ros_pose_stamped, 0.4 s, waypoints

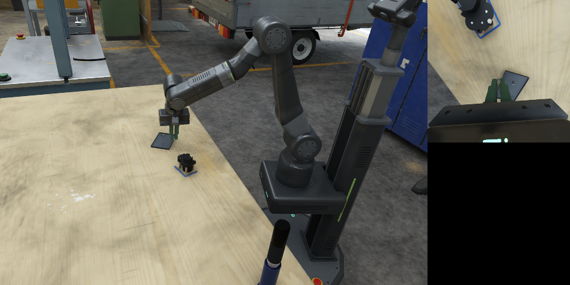R 552 -66 826, 2 -16 -99, 98 18 -1, 6. Base. Camera 494 1000 1488, -8 -84 -54, -100 5 6
pose: {position: {x: 0.5522, y: -0.0661, z: 0.8257}, orientation: {x: 0.639, y: 0.765, z: -0.054, w: 0.060}}
gripper: {position: 0.0062}
base: {forward: 0.0000, left: 0.0000, turn_left: 0.000}

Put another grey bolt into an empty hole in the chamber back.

pose: {position: {x: 0.5263, y: -0.0098, z: 0.8372}, orientation: {x: 0.583, y: 0.790, z: 0.111, w: -0.155}}
gripper: {position: 0.0000}
